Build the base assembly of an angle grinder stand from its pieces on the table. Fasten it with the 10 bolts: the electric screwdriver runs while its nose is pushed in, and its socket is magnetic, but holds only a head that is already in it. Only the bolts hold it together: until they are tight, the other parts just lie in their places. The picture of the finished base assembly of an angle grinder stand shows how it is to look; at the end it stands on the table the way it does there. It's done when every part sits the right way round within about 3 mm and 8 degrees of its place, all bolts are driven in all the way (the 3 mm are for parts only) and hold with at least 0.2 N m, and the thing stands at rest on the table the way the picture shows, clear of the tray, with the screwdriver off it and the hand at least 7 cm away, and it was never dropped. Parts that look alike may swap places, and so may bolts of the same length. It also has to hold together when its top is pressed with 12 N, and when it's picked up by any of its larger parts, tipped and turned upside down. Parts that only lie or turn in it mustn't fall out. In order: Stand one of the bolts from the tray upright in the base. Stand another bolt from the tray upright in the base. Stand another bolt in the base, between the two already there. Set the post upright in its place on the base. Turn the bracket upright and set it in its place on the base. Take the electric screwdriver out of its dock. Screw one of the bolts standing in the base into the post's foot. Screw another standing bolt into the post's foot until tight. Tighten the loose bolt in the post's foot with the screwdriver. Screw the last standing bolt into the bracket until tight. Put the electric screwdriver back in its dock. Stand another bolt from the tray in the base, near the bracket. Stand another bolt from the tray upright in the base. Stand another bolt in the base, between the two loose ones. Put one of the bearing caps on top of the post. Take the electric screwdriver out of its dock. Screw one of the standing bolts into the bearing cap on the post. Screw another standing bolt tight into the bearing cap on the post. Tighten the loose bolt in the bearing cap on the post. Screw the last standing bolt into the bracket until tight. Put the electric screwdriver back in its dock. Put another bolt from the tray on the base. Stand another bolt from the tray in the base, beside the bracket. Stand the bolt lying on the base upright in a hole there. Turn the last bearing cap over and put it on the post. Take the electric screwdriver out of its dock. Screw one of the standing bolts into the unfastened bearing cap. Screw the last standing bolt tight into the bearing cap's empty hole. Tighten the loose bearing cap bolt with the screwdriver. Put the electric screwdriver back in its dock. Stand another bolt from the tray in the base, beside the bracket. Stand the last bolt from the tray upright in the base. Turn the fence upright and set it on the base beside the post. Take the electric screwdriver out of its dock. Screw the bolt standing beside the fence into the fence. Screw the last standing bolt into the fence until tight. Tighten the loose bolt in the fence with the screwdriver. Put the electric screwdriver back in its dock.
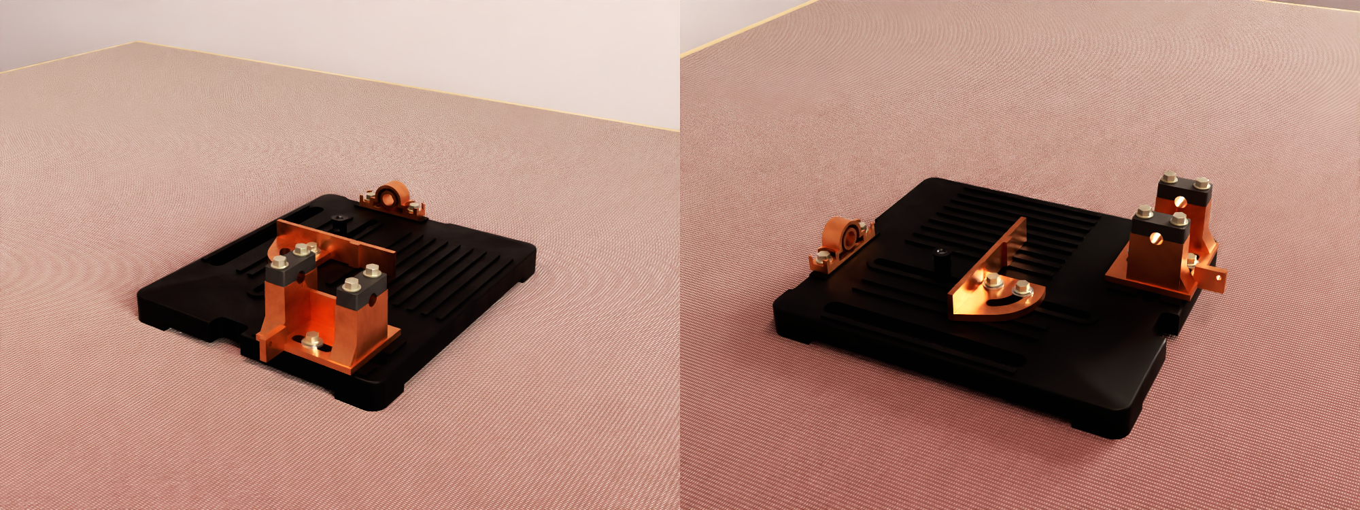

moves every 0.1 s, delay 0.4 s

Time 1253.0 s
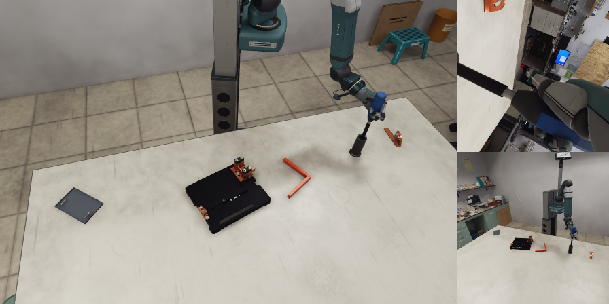C549 R634704461503540408600501504000t565596579i521536584m505527565e585595527

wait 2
R500501500
R499504500
R499511500
R499517501501500500500
R499522501
R500524501
R501522501501500499500
R501518501
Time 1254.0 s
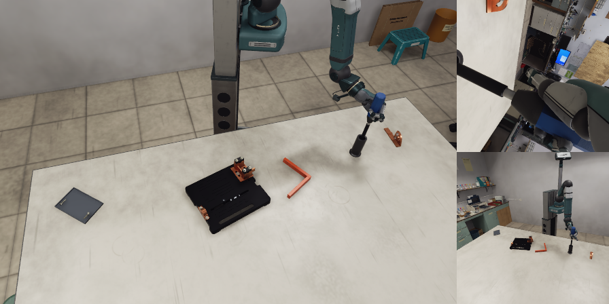C549 R633708460503540408600501504000t565596579i521536584m505527565e586599525

R501510501
hold
hold
R500500501
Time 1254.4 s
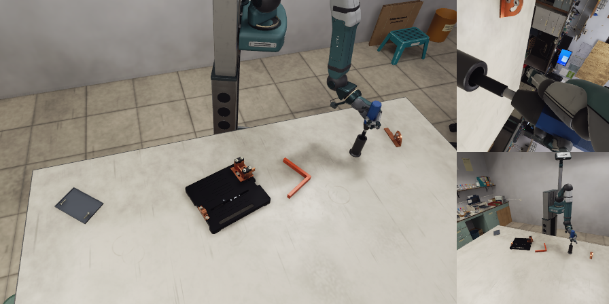C549 R633717460503540408600500503000t565596579i521536584m505527565e589607522

hold
hold
hold
hold
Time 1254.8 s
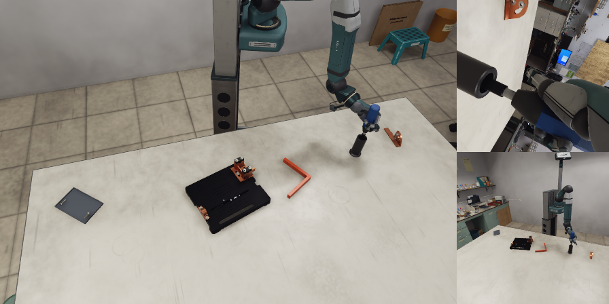C549 R634719460503540408600500503000t565596579i521536584m505527565e589608521

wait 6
R500502501
R501506500
R501513500
R500517500
R500517501
R500512502
